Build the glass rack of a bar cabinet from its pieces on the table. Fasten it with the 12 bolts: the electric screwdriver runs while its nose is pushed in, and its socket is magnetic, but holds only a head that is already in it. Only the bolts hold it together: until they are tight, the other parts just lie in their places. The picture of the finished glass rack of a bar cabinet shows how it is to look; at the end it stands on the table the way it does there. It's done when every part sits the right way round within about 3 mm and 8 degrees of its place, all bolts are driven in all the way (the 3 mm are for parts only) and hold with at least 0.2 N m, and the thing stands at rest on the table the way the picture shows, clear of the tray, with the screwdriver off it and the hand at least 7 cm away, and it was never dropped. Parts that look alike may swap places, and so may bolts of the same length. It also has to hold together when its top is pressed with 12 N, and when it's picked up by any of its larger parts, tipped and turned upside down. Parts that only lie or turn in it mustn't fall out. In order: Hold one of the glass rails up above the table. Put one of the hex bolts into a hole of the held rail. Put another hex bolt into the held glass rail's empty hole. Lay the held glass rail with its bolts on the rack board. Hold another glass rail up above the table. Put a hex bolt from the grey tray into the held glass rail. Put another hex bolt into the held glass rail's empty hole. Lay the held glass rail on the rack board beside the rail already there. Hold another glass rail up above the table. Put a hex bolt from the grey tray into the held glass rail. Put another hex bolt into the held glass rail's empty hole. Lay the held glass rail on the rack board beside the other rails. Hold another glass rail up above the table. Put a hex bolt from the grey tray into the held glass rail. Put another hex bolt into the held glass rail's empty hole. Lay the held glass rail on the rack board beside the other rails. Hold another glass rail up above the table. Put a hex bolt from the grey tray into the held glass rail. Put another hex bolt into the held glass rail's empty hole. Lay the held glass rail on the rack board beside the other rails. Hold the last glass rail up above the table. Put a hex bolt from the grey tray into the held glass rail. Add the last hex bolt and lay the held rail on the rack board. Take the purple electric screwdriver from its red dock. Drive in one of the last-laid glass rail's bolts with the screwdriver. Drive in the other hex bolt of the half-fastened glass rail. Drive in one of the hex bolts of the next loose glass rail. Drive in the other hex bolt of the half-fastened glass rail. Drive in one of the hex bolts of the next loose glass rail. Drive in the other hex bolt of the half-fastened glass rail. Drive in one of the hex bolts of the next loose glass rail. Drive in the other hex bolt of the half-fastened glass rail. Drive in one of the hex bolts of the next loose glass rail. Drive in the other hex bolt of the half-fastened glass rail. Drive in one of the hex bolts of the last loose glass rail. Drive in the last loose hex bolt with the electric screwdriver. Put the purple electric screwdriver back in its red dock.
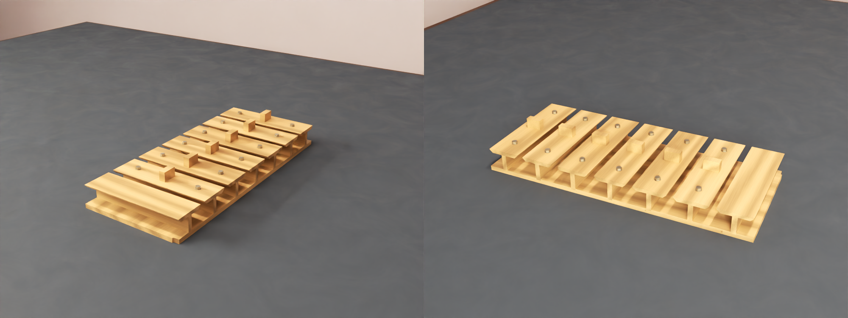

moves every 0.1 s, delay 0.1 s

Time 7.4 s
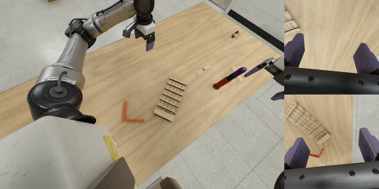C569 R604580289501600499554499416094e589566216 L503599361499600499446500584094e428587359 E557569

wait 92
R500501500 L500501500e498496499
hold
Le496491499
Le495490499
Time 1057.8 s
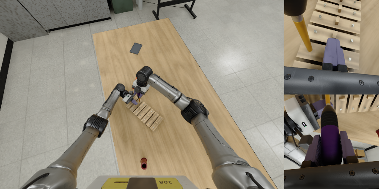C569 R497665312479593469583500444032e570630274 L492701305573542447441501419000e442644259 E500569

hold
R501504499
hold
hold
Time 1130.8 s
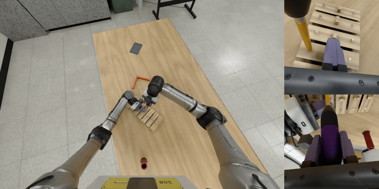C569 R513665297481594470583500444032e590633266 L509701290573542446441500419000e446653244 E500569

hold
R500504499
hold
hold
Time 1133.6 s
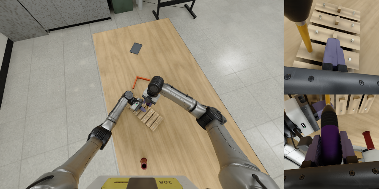C569 R513666297481593470583499444032e590633266 L509701290573542446441500419000e446653244 E500569

hold
hold
hold
hold
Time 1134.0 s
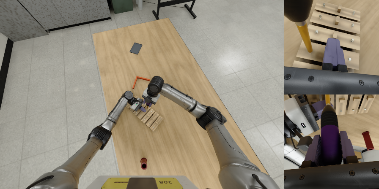C569 R513666297481593470583499445032e590633266 L509701290573542446441500419000e446653244 E500569

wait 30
R500502499
R500499499
R501496498
R503493497501501500500
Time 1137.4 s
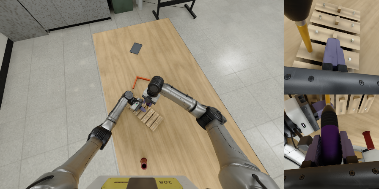C569 R513665297481594470583499444032e590633266 L509701290573542446441500419000e446653244 E500569

R506490494502500499500 L500501498
R509489490502500498500 L501500498
R511493485504500498500 L503498496
R513497481505500498500 L506495494
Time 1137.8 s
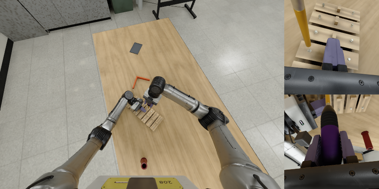C569 R516662293482595474583500444032e595632264 L509701290573543446441500419000e445653243 E500569

R514499481505500498500 L510496490
R512500482504500499500 L515497487
R509499486503500499500 L516499487
R506499490502500499500 L514501488
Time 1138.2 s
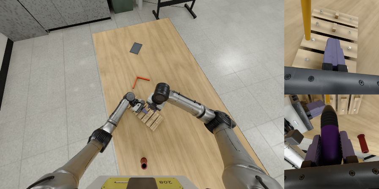C569 R521662286484597481583503444032e601633260 L514699285573543446441500419000e447655239 E500569

R503499495 L509502492
L504502496
L502504499
L501506499
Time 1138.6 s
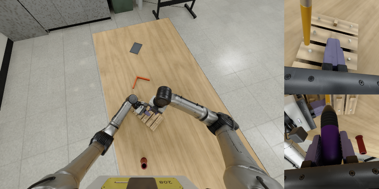C569 R522661284485597482583503444032e602633259 L517700282573543446441500419000e448656238 E500569

hold
L500502500
R500500500501500500500
hold
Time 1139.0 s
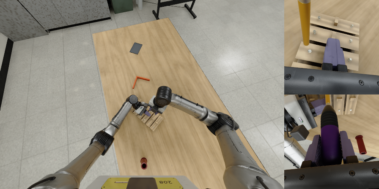C569 R522661284485597482583503444032e602633259 L517701282573542446441500419000e449656238 E500569

hold
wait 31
R499499500
R497501499
R495503498501500500500
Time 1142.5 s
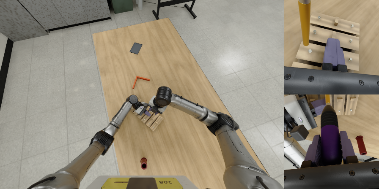C569 R522662284485597483583503444032e602633259 L517701282573542446441500419000e449656238 E500569

R494504497502500501500
R495503497
R497503498
R498503499501500500500
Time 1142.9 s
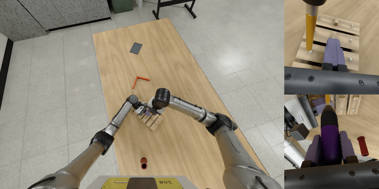C569 R520663283484597484583505444032e601634258 L517701282573542446441500419000e449656238 E500569

hold
hold
hold
hold
Re496506494
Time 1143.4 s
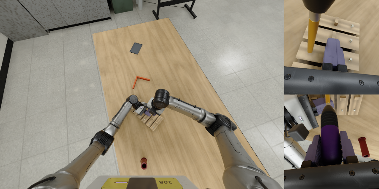C569 R519664282484598485583505444032e601635258 L517701282573542446441500419000e449656238 E500569

hold
hold
hold
hold
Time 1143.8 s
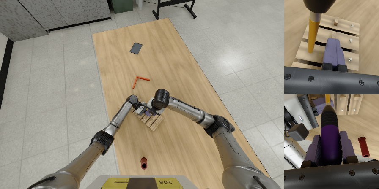C569 R519664282484598485583505444032e600636256 L517701282573542446441500419000e449656238 E500569

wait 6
R500499501
R501499501499500500500
hold
hold
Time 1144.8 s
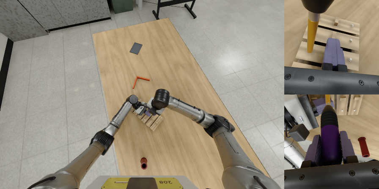C569 R520664283484597484583505444032e600636256 L517701282573542446441500419000e449656238 E500569

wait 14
R500500501
R500501501
R501502501
R501504500
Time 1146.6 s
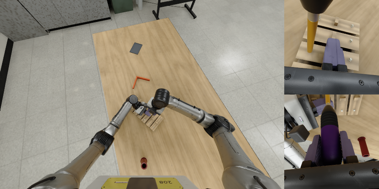C569 R520665283484597484583505444032e600636256 L517701282573542446441500419000e449656238 E500569

R501505501
R500506501
R500505501
hold
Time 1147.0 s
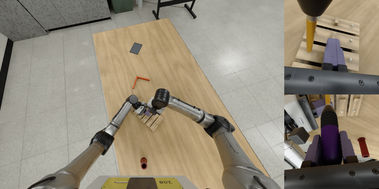C569 R520666283484597484583504444032e600636256 L517701282573542446441500419000e449656238 E500569

R500503501500500501500 L499502499
R500503503499500502500
R501503505498500501500
R501503505497500500500
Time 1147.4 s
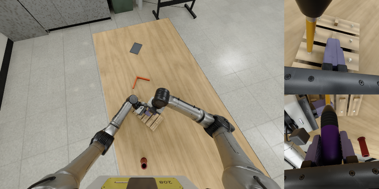C569 R520666284483597482583504444032e600636256 L517701282573542446441500419000e449656238 E500569

R502502504497500500500
R502502504497500500500
R502503504497500500500
R502503504497500500500
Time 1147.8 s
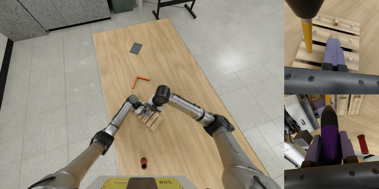C569 R521665286482596477583503444032e599636257 L517701282573542446441500419000e449656238 E500569

R501502504497500500500
R501502504497500500500
R501503504497500500500
R501503504498500500500
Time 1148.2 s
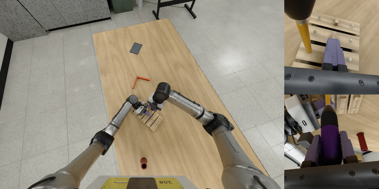C569 R521665288481594473583501444032e598635259 L517701282573542446441500419000e449656238 E500569

R501503502499500500500
R501504501
hold
hold
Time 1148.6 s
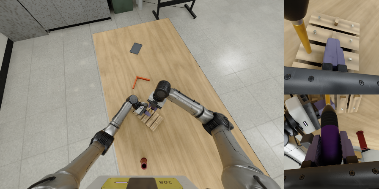C569 R521665289480593470583500444032e598635259 L517701282573542446441500419000e449656238 E500569

R500504499
hold
hold
R501505499
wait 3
R500505500
hold
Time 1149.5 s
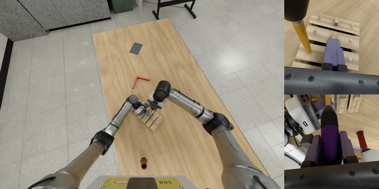C569 R521665289480593470583500444032e598635259 L517701282573542446441500419000e449656238 E500569

hold
R501506499
hold
hold
R500507499501500499500
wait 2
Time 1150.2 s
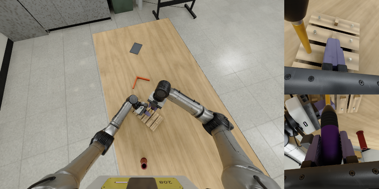C569 R521665290480593470583500444032e598635259 L517701282573542446441500419000e449656238 E500569

hold
R501506499
hold
hold
R501507499
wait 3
R500508498
hold
R500499499500500500500 L500500499500500500500
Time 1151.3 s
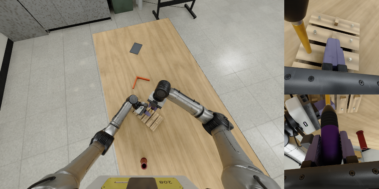C569 R521665290480593470583500444032e598635259 L517701282573542446441500419000e449656238 E500569

hold
hold
hold
hold
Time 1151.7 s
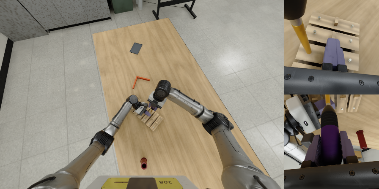C569 R521664290480593470583500444032e598635259 L517701282573542446441500419000e449656238 E500569

hold
hold
hold
hold
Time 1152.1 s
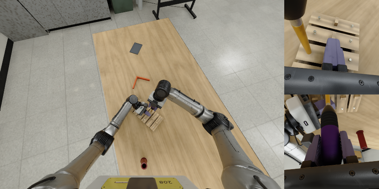C569 R521664290480593470583500444032e598635259 L517701282573542446441500419000e449656238 E500569

hold
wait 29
R501502500
R504497500500500499500
R508492500e509491504
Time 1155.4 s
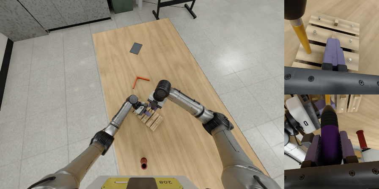C569 R522664290480593470583500444032e598635259 L517701282573542446441500419000e449656238 E500569

R507492501501500499500
hold
R500499500
hold
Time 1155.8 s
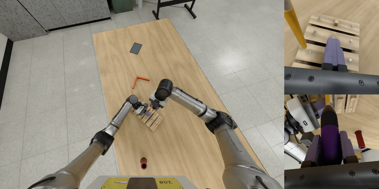C568 R519660295481594471583499444032e597630266 L513699288573542446441500419000e445654243 E500569

hold
hold
hold
hold
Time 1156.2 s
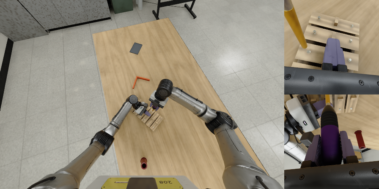C568 R520660295481594471583499444032e597630266 L514699288573542446441500420000e445654243 E500569

hold
hold
hold
hold
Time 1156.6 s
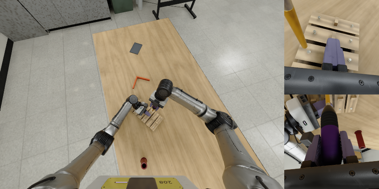C568 R520660295481594471583499444032e597630266 L514699288573542446441500419000e445654243 E500569

hold
hold
hold
hold
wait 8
